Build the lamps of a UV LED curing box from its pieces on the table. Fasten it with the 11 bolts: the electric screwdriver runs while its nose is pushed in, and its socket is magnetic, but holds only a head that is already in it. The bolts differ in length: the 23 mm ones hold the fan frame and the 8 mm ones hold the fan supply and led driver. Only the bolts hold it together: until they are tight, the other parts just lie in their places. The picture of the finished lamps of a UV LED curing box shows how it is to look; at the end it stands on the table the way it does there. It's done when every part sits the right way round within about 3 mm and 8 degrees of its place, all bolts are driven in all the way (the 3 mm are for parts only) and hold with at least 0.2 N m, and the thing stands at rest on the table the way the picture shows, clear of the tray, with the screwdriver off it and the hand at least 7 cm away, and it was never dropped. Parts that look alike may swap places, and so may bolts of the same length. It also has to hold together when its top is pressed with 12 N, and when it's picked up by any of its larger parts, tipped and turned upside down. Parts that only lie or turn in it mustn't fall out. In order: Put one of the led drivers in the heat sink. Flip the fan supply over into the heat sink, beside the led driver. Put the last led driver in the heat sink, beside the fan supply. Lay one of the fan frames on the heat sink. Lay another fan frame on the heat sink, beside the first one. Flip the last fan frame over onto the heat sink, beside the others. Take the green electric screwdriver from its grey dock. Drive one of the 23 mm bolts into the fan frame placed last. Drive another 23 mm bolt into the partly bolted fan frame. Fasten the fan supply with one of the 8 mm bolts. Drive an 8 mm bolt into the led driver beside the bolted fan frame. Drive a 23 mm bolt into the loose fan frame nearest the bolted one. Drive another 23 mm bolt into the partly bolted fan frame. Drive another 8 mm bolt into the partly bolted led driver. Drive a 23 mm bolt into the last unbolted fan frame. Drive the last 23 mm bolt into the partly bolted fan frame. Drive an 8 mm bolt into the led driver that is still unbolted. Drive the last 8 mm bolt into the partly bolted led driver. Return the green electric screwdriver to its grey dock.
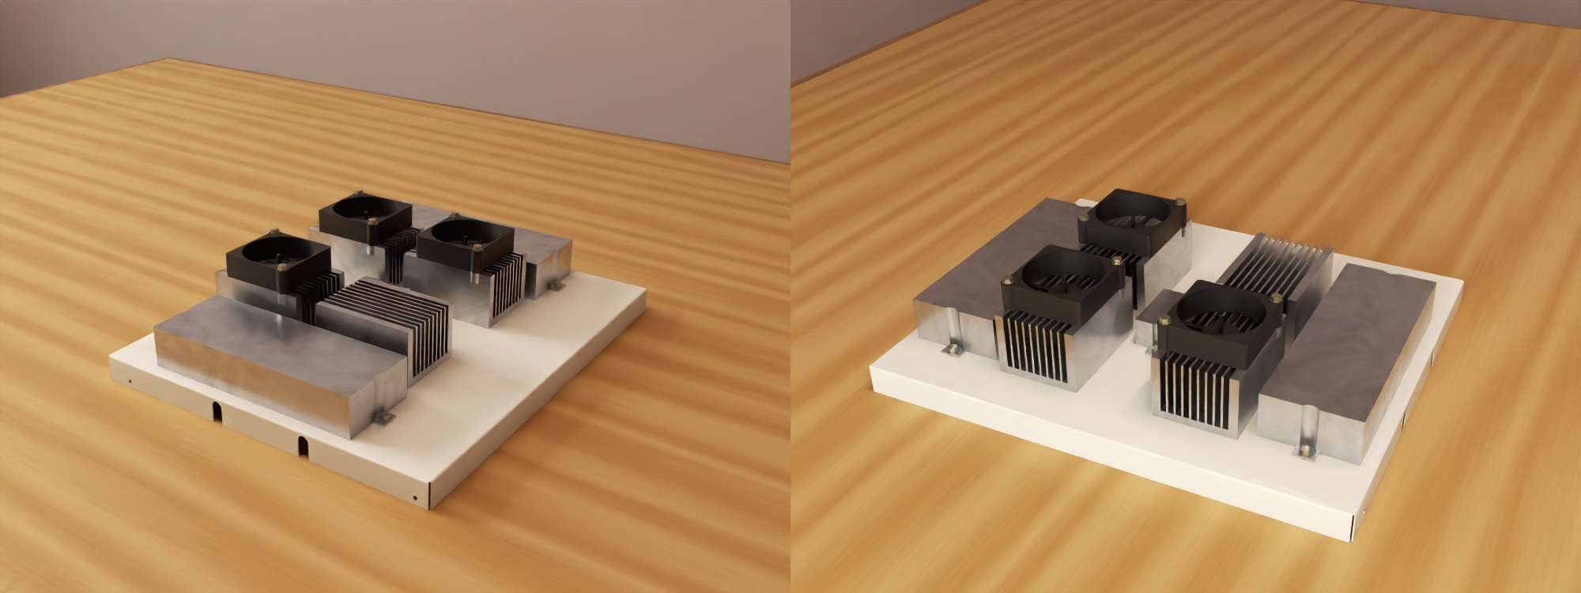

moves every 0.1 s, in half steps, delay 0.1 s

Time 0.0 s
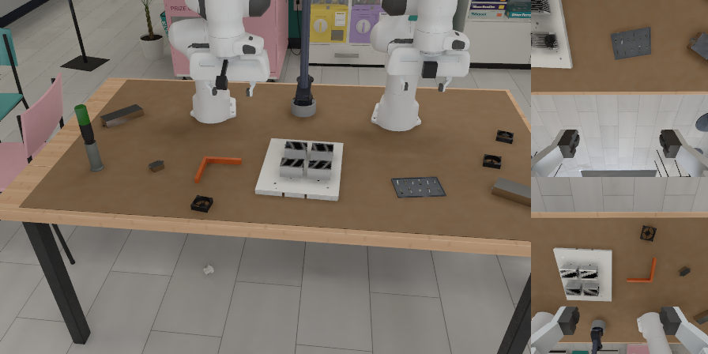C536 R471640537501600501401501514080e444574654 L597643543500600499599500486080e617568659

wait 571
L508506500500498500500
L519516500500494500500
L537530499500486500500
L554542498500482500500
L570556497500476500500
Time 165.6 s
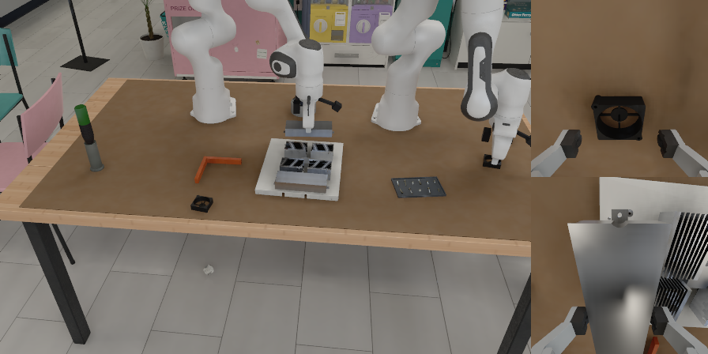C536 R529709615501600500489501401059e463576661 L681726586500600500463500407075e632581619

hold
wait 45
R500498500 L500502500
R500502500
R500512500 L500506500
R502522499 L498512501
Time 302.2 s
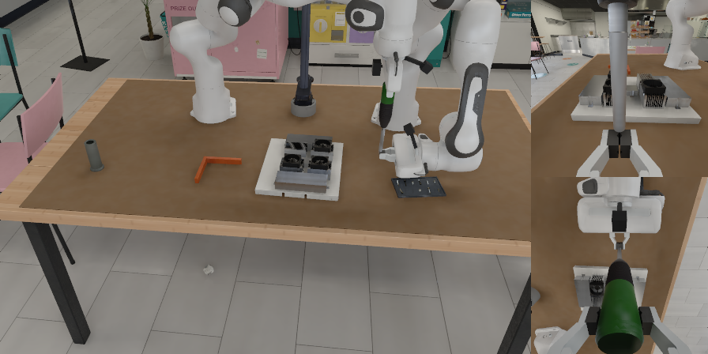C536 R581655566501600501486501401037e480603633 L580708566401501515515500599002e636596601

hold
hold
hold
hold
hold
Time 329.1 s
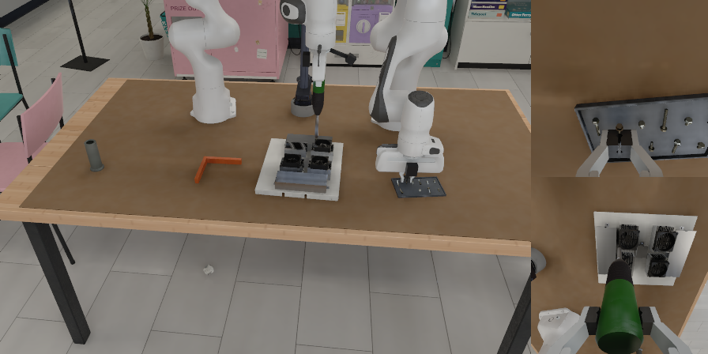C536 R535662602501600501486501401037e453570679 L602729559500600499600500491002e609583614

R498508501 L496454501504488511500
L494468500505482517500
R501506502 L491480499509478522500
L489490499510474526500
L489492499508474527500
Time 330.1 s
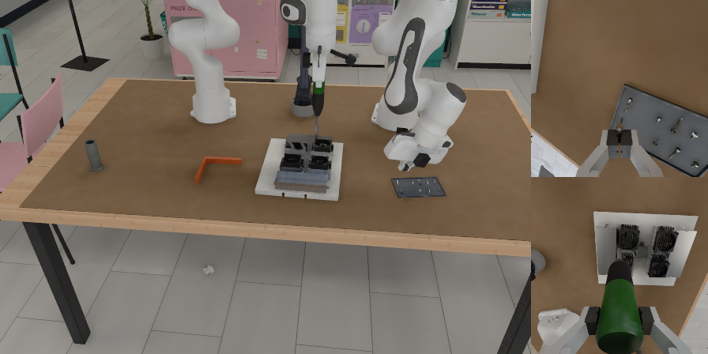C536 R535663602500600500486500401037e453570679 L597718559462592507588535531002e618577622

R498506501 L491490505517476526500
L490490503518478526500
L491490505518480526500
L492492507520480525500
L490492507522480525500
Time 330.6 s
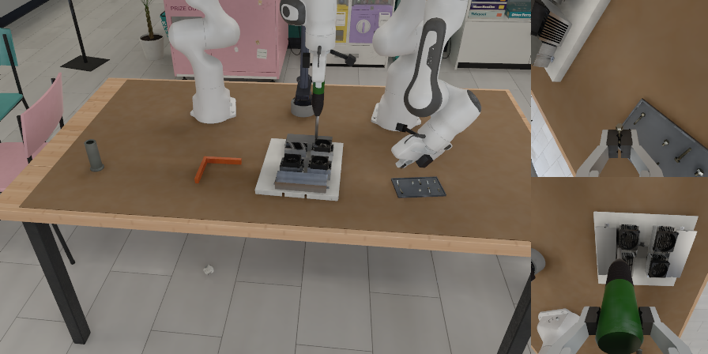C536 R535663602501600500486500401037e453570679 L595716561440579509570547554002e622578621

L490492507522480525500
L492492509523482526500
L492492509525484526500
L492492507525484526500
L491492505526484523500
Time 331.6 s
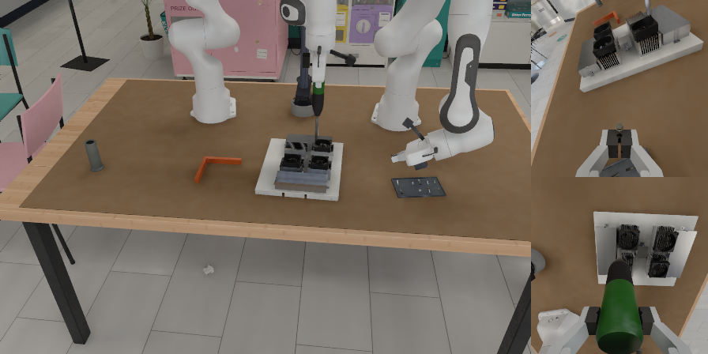C536 R535663602501600500486500401037e453570679 L590711564409540514529534590002e632584613

L491492505529492525500
L491492505529494525500
L492492502529496525500
L492490502529496525500
L488492502525496521500
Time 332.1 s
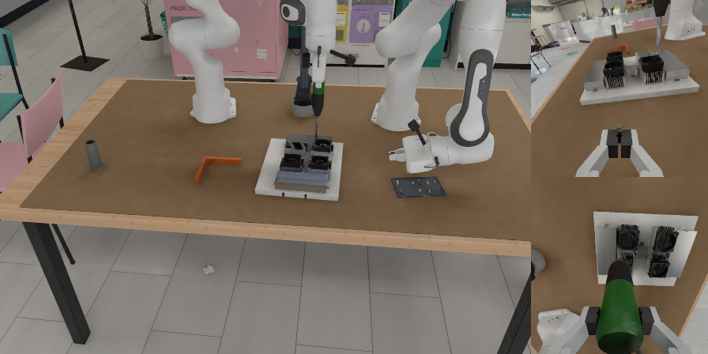C536 R535663602501600500486500401037e453570679 L587709565402515516518513597002e639591607

L482494503522496518500
L474496504517498514500
L472498504509498508500
L476498505
L485498505501500502500
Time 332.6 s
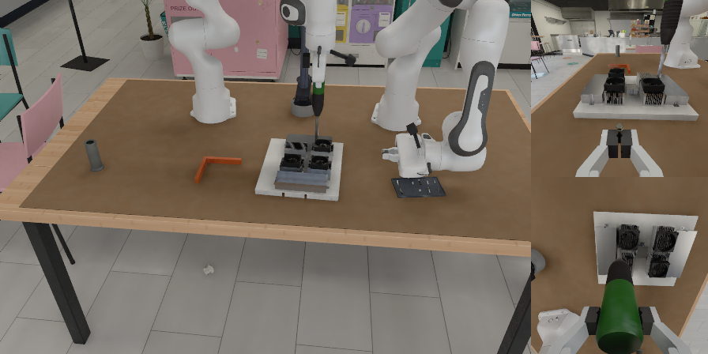C536 R535663602501600500485500401037e453570679 L581708566401501515515500599002e642596603

L492500502
hold
hold
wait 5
R500502500
R500500500
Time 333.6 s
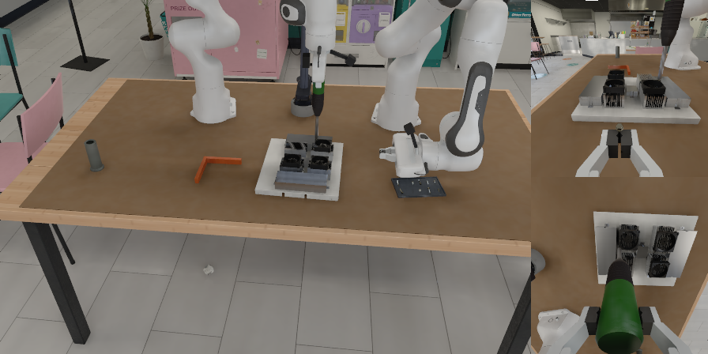C536 R535663602501600500485500401037e453570679 L580708566401500515515500599002e641596603

R500496500
R500492500
R505486496500504500500
R514478490500510500500
R525478480500518500500
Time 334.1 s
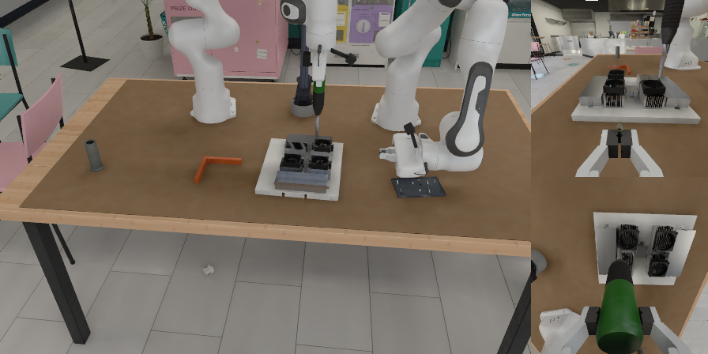C536 R536662601500600500483501401037e453570679 L580708566401500515515500599002e641596603

R535480472500524500500
R546482465500530500500
R553482461499534498500
R555484460499536498500
R552484459499536498500
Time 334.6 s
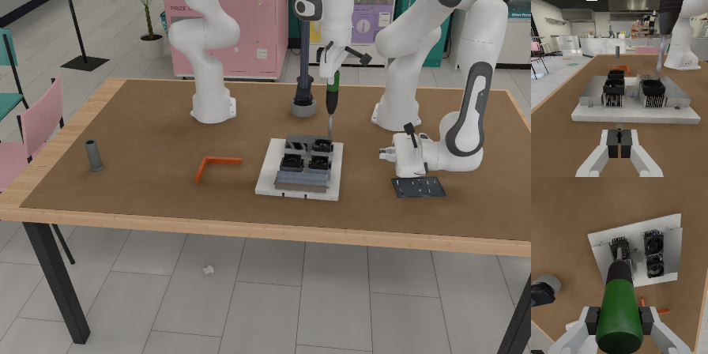C536 R547657593500600500458500409037e455572666 L580708566401501515515500599002e641596603

R554484458499536498500
R554484458499536498500
R554486458499536498500
R553486456499536498500
R553486456500536500500
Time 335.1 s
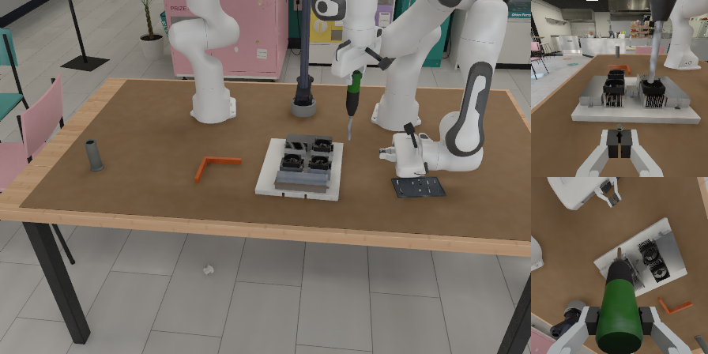C536 R561654582500600500430500429037e461580650 L580708566401501515515500599002e641596603

R553486456499536498500
R554486458499536498500
R555484460499536498500
R551482463499534498500
R544484467499530498500
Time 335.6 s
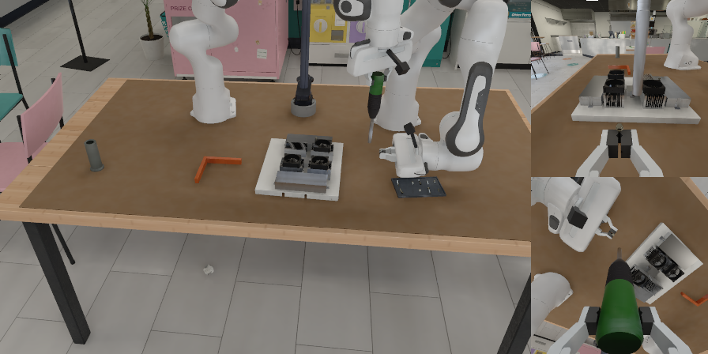C536 R575650570500600500410500456037e473592639 L580708566401501515515500599002e641596603

R532488475498520501500
R519494486498512501500
R510496493
hold
R500498500
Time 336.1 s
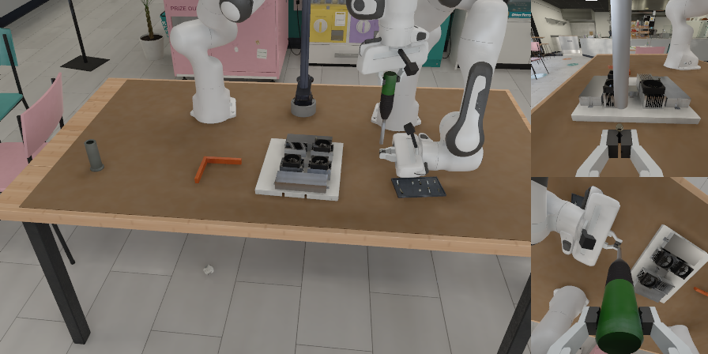C536 R581648566500600499405500469037e482602635 L580708566401500515515500599002e641596603

hold
hold
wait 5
R500498500500502500500
hold
hold
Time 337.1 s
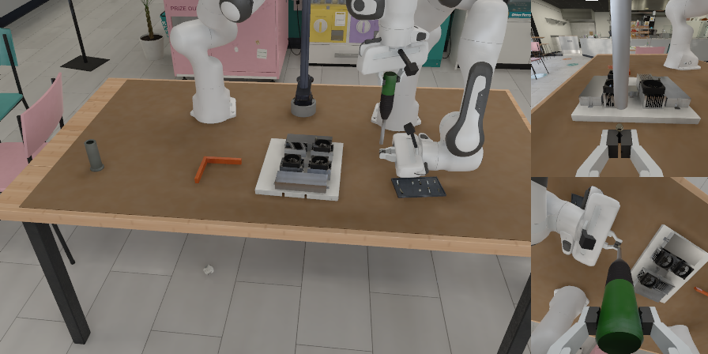C536 R581648566500600499405500470037e482602635 L580708566401500515515500599002e641596603

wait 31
R500498500
R502502499
R501508497
R499512498
R500514500
R502512499
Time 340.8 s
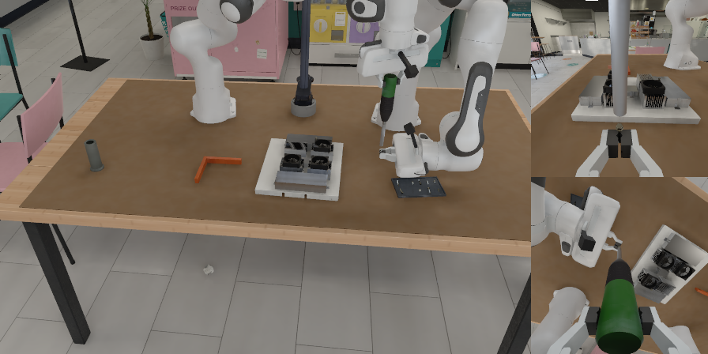C536 R581650566500600499405500470037e482602635 L580708566401500515515500599002e641596603

R502508499 L500498500
hold
R500498500
R500498500
hold
hold
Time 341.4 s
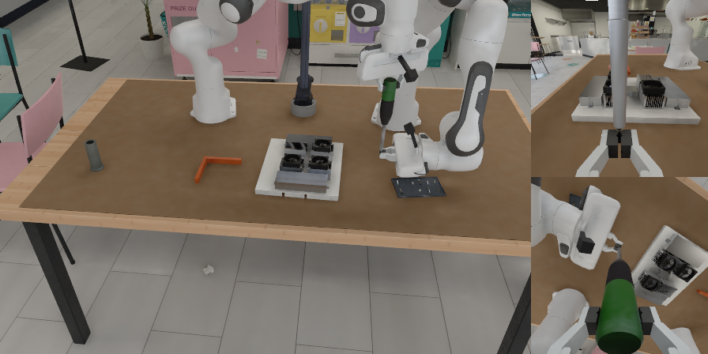C536 R581653565500600499405500470037e482602635 L580708566401500515515500599002e641596603

hold
hold
hold
R500498500
hold
hold
hold
hold
hold
hold
R498498501
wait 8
R500500500
hold
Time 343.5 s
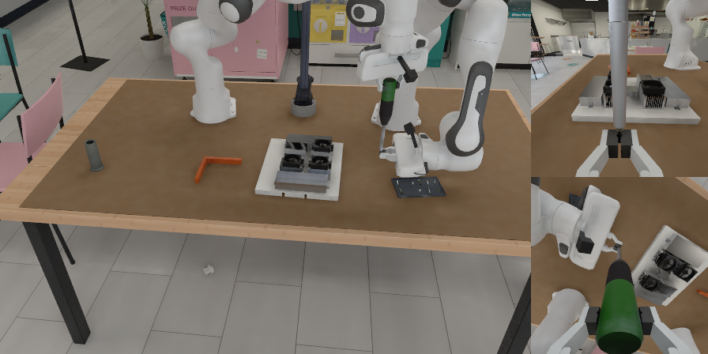C536 R581653565500600499405500470037e482602635 L580707566401500515515500599002e641596603

R500502500
R500502500
R500504500
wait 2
R498504501
hold
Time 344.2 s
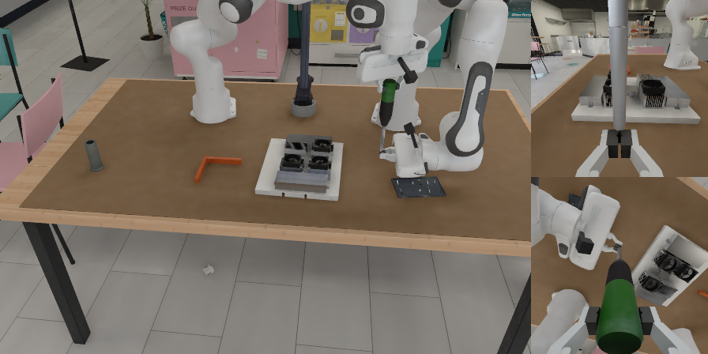C536 R581654565500600499405500470037e482602634 L580708566401501515515500599002e641596603

R500502500
hold
hold
hold
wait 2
Re505496509
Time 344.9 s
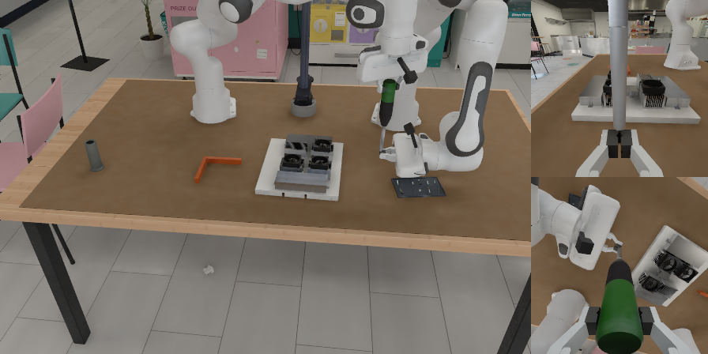C536 R581654565501600499405500470037e481602635 L580708566401501515515500599002e641596603

hold
hold
R500502500
hold
R497504499
R500506500500498500500
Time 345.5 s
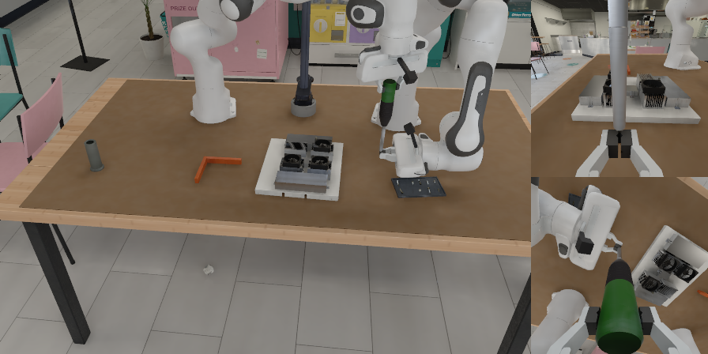C536 R581654565501600499405500470037e482601636 L580708566401501515515500599002e641596603

R500508500500494500500
R500508500500490500500
R500508500500482500500
R500506500500474500500
R502504499500468500500
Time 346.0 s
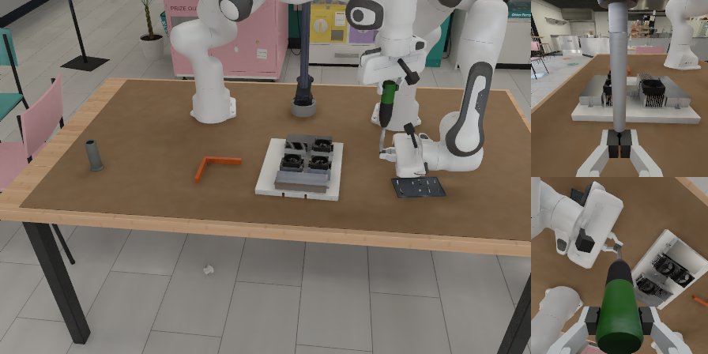C536 R581655565501600500408501460037e482601635 L580708566401501515515500599002e641596603

R502504499500466500500
R500504500500464500500
R500504500500464500500
R500504500500464500500
R500506500500464500500
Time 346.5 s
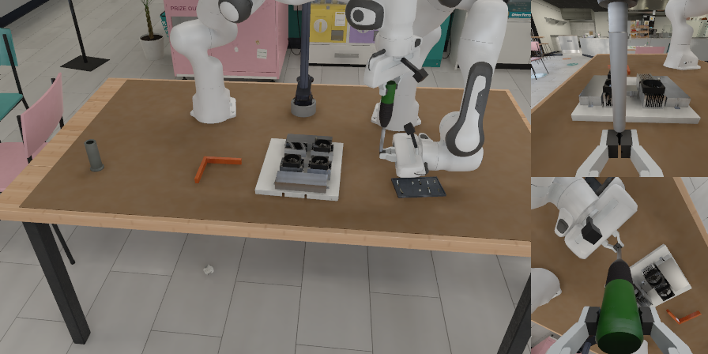C536 R581655565501600500426500433037e481602634 L580708566401501515515500599002e641596603

R500504500500464500500
R500504500500464500500
R500504500500464500500
R500504500502464499500
R499506498502464499500
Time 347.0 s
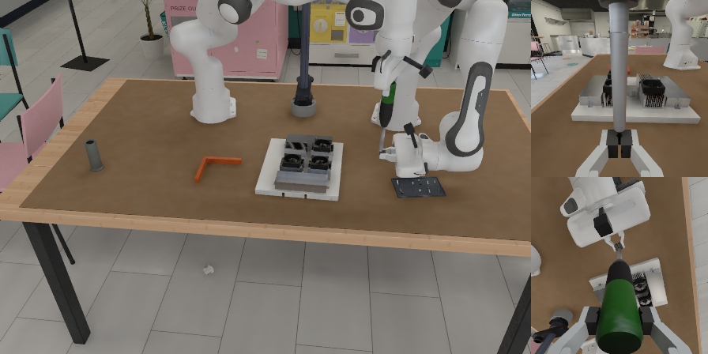C536 R581655566501600500452501412037e481602634 L580708566401501515515500599003e641596603

R500504500500464500500
R500504500500466500500
R500504500500470500500
R499504498500478500500
R500504500500486500500
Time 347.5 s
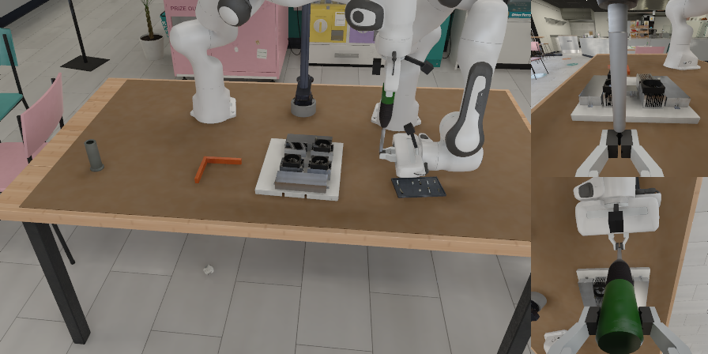C536 R581655566502600501481501402037e480603633 L580708566401501515515500599002e641596603

R500504500500492500500
hold
hold
hold
hold
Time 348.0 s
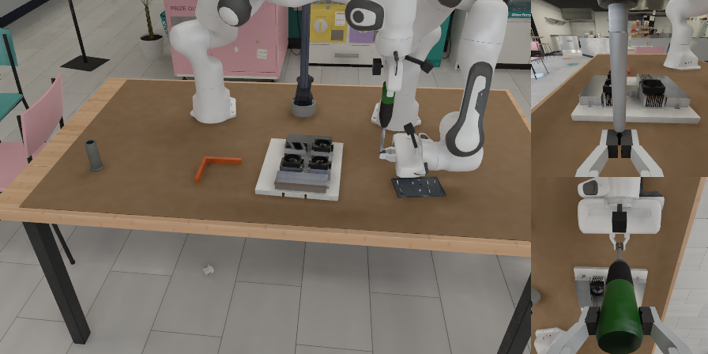C536 R581655566502600501486501401037e480603632 L580708566401501515515500599003e641596603

hold
hold
hold
hold
hold
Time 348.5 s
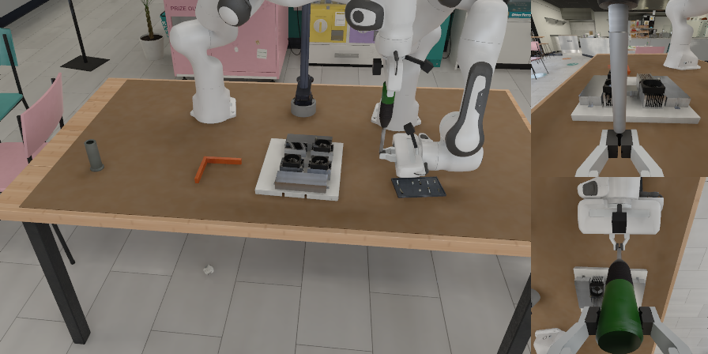C536 R582655566502600500486501401037e480603633 L580708566401501515515500599002e641596603

L500498500500500500511
hold
hold
hold
R499498498
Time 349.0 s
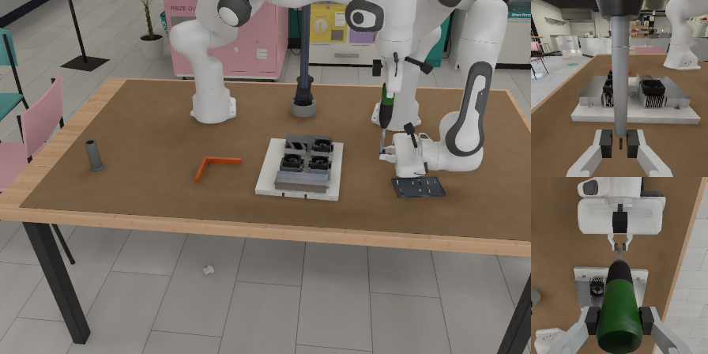C536 R581656566501600501486501401037e480603632 L580708566401501515515500599014e641596603

L500502500
hold
hold
hold
R500494500 L504500499
R498490501 L510500499
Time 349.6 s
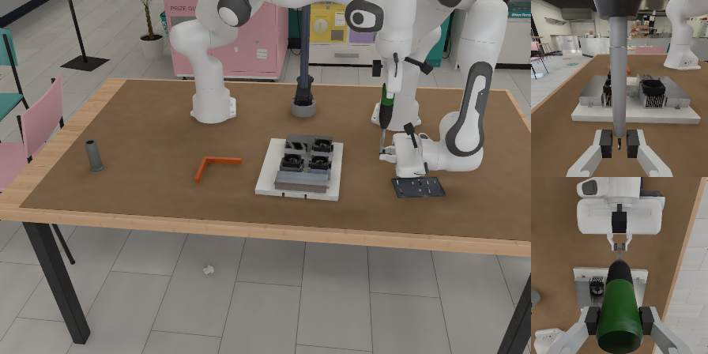C536 R581656566502600501486501401037e480603632 L580708566401501515515500599013e641596603

R489486505 L520500498
R475482514 L530502495497500499500
R454484527 L534502494491500492500
R436490543 L531504492486502488497
R421496550 L523504493480502483507
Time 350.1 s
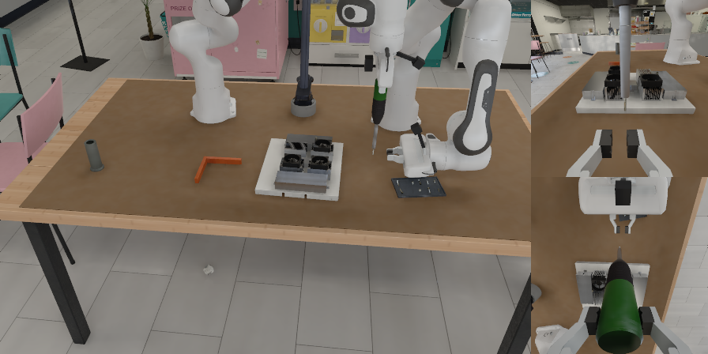C536 R574653570502600500486501401037e474596635 L587708565401505515515504599013e643596604

R414502552 L515506495475504479500
R407504552 L511506495471504475500
R408506554 L511508495471504473500
R421506548 L511508496473506473500
R437508539 L513508494473508473500
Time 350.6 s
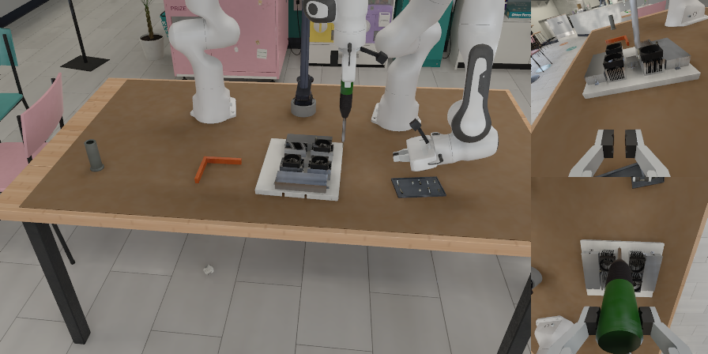C536 R552655583502600500486501401037e458578652 L591710564405528514521524595010e638589609

R458506526 L511508496473510473500
R479504515 L511508496473510473500
R494502506 L513506496475512472500
L513508494475512474500
R500498500 L513506494475514474500
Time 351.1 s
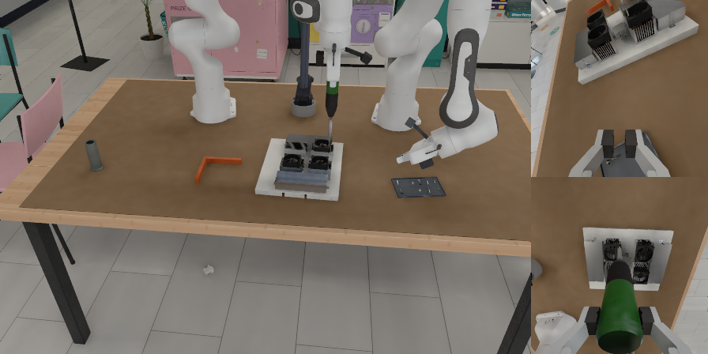C536 R544657588502600501485501401037e455573663 L594712562416552513538539584010e631583616

L513508494477516474500
L512506492477516472500
L512508492477516474500
L512508492477518474500
L513508494479518473500
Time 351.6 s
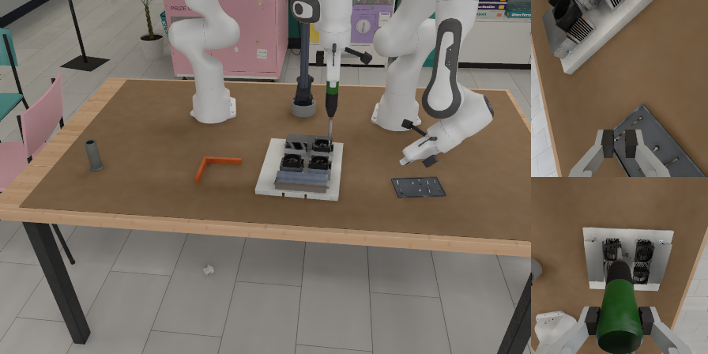C536 R544657588502600501485501401037e455573663 L598714560432573511559545568010e625579621

L513506494481520472500
L513508494483520472500
L512508492483522472500
L514506491483522472500
L515506493485522473500
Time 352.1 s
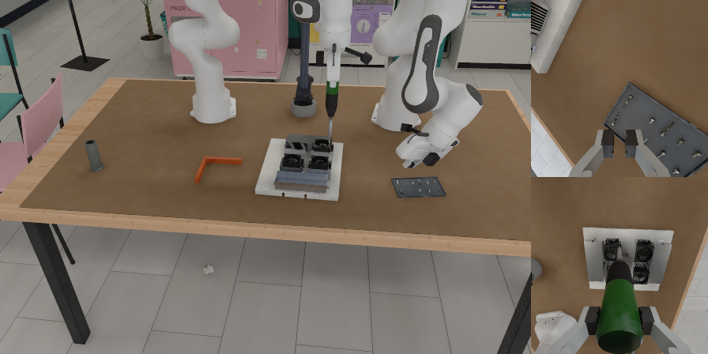C536 R544657588502600501485501401037e455573663 L601715558454588508580537547010e621577623

L513508496485522473500
L513508496487524473500
L513506496489524472500
L514506498489524472500
L515506500489524472500
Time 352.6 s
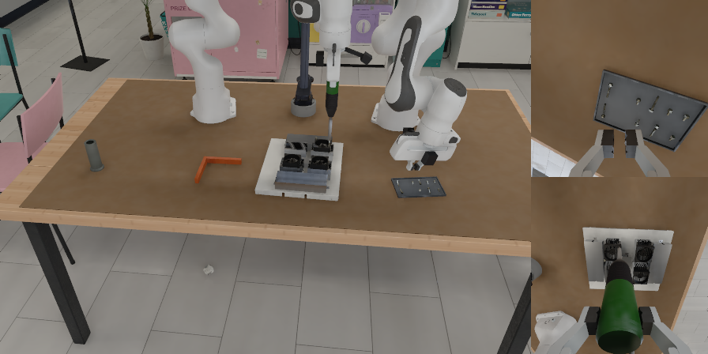C536 R544657588502600501485501401037e455573663 L605717557478598504595520524010e618576624

L513510500492522473500
L511516501493520477500
L508524500495514483500
L506528500496510489500
L503526501
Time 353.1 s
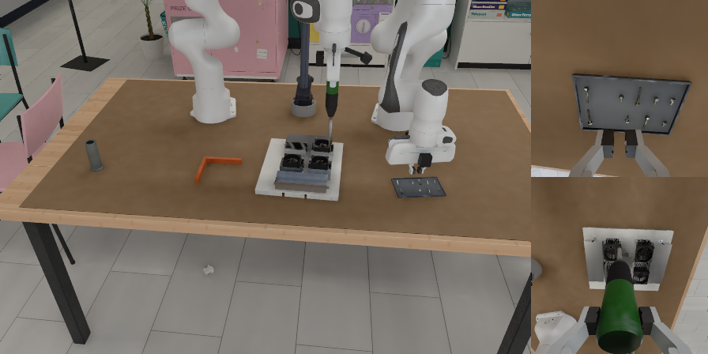C536 R544657588502600501485501401037e455573663 L608721557499600500600501507010e615577622

L501518502
L500510500
hold
hold
hold
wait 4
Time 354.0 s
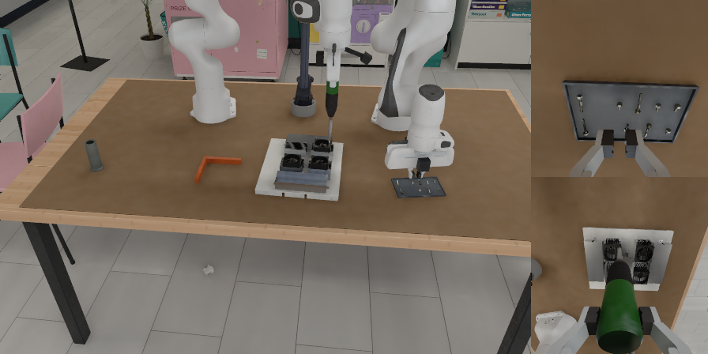C536 R544657588502600501485501401037e455573663 L608724557500600499600500505010e614580618

hold
hold
hold
hold
hold
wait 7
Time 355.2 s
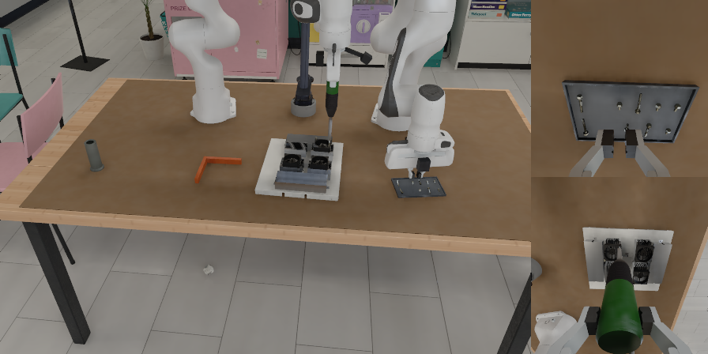C536 R544657588502600501485501401037e455573663 L608724557500600499600500505010e614580618

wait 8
R500498500
R499500498
R499504496
hold
R499500498
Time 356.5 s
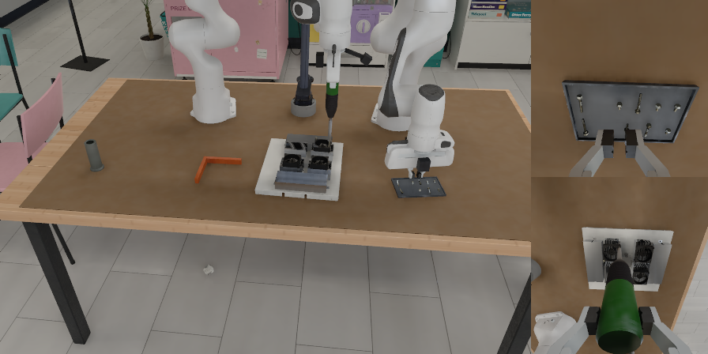C536 R544657587502600501485501401037e455573663 L608724557500600500600500505010e614580618

hold
hold
hold
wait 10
R503498501
hold
